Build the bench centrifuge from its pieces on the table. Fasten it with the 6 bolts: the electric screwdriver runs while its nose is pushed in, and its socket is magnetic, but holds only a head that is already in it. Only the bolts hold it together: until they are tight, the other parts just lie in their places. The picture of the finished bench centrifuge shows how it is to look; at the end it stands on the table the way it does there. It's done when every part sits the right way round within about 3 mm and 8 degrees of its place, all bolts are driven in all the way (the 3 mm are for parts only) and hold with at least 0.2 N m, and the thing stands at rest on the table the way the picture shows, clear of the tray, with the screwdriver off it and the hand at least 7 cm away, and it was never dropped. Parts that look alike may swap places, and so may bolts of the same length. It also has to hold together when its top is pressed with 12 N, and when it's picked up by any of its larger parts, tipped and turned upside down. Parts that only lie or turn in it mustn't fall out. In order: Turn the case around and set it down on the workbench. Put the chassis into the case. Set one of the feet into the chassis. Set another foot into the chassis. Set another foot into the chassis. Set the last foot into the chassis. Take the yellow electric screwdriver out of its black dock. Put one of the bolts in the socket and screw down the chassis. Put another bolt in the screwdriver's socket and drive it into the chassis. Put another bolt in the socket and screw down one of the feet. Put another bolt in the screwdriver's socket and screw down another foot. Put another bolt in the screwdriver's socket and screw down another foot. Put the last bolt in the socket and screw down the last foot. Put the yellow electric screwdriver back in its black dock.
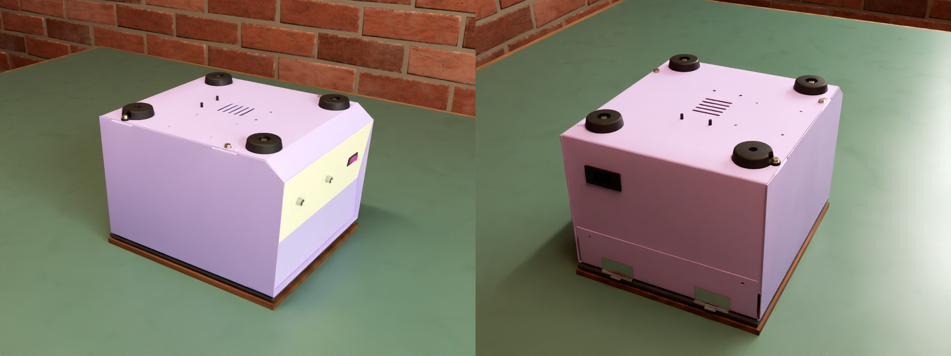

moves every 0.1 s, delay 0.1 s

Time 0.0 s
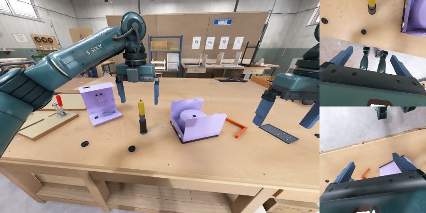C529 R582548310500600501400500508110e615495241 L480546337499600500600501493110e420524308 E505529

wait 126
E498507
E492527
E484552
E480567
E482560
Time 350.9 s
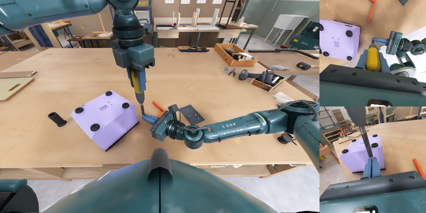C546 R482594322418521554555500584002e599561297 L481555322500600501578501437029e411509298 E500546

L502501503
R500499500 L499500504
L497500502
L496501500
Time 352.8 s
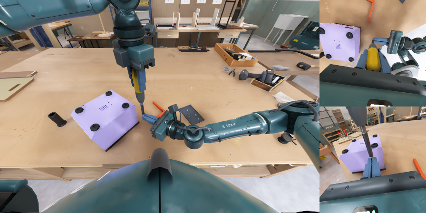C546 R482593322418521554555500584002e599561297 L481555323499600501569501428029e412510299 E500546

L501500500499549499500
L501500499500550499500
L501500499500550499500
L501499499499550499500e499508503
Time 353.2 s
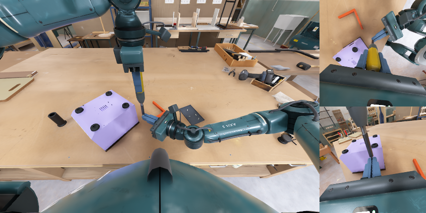C546 R482593322418521554555500584002e599561297 L482555323499600501505501400029e412514301 E500546

L500499500499546499500
L500500499499529499500
L500501499499511499500
hold
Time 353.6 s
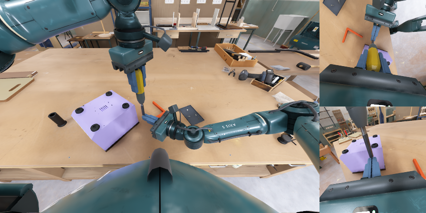C546 R482594322418521554555500584001e599562297 L483556323499600501447500415029e412518302 E500546

hold
hold
hold
hold
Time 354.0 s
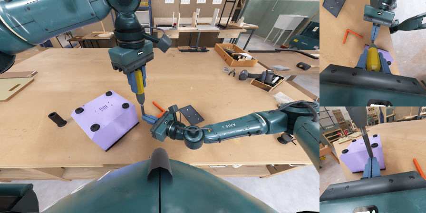C546 R482594322418521554555500584002e599562297 L483556323499600501445501416029e412518302 E500546

hold
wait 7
R499500500500500500515
R499500500500500500513
R500500500
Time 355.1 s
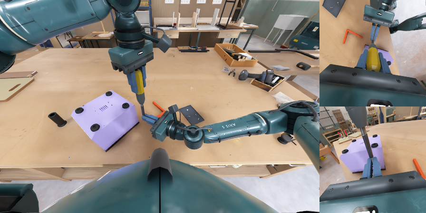C546 R482594322418521554555500584009e599562297 L483556323500600500445500416029e412518302 E500546

hold
hold
R503499497 L500497501
R508499497499501500500 L500496500
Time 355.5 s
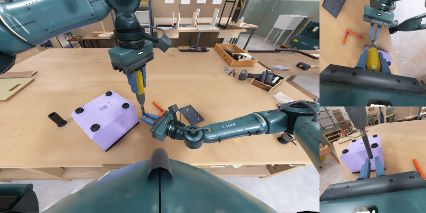C546 R482594322418521554555500584015e599562297 L483556323500600500445500416029e412518302 E500546

R518503505494505498500 L500493500e500493497
R526508514487509495504 L498491499
R532513524482513493500 L491491498e493492494
R535518530479516492500 L483492497
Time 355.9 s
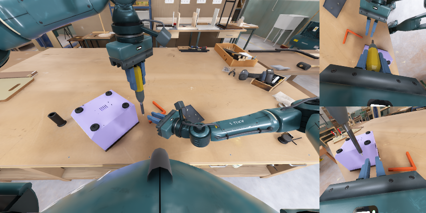C546 R490595325425532558562507578019e603557295 L482553323500600500446500416029e412516302 E500546

R536519532478517492497 L475495496e478492485
R536518530478517491500 L470498495e473492481
R535517529478516491500 L469498494
R534518527477516491500 L469498494
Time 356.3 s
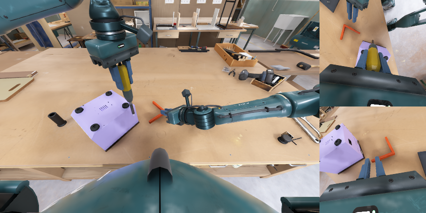C546 R505603338445559559581520556016e605544296 L471552321500600500446500416029e403513296 E500546

R535518527477517491500 L469499494
R536517528478517491500 L469500494
R536518527478517492500e485483508 L469500494
R537519526477518492504e486496508 L470500494
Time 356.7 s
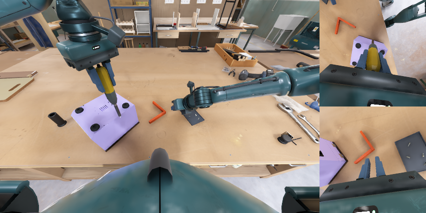C546 R520610350467582547594522527016e600529299 L458552318500600500445500416029e393516289 E500546

R536522524477518491500 L472500495e481506481
R535522523477517491500 L475501496
R532524522477517492497 L479502496
R530526520478517492500 L482505496
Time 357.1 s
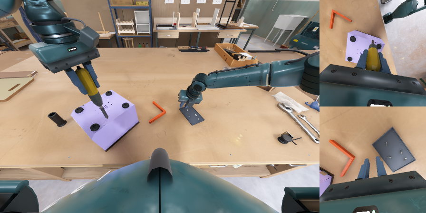C546 R535619361488597523599514496018e593530303 L446552316500600500446500416029e384519281 E500546

R522523515482514494500 L487504497
R516519511486510495500 L491502498
R510512506492506497500 L495501499
L498500500
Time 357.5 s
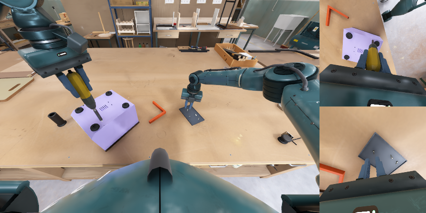C546 R544628367498600499597501476017e581541309 L441554315500600500445500416029e380522277 E500546

hold
hold
hold
hold
hold
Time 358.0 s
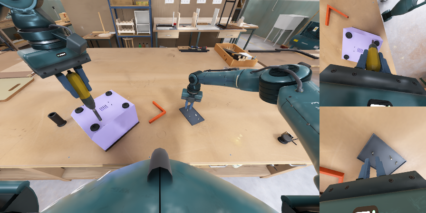C546 R544628367499600498597501475017e580542310 L441554315500600500445500416029e380522276 E500546

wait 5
L500500500
L500502500
L500504500
L500505500
L500505500
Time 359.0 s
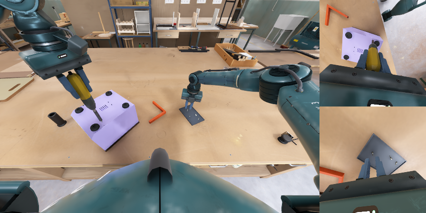C546 R544628367499600498597501475017e580542310 L441555315500600500445500416029e380522276 E500546

L500504499
L500504499
L500504500
L500505500
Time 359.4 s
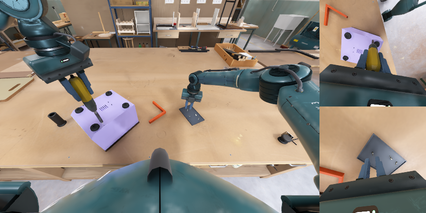C546 R544628367499600498597501475017e580542310 L441558315500600500445500416029e379523276 E500546

L500504500
L500503500
L500502500
L500502500
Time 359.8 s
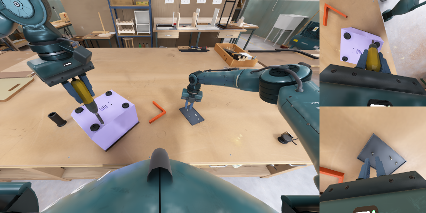C546 R544628367499600498597501475017e580542310 L441560315500600500445500416029e379524276 E500546

hold
L500501500
L500501499
L499501499
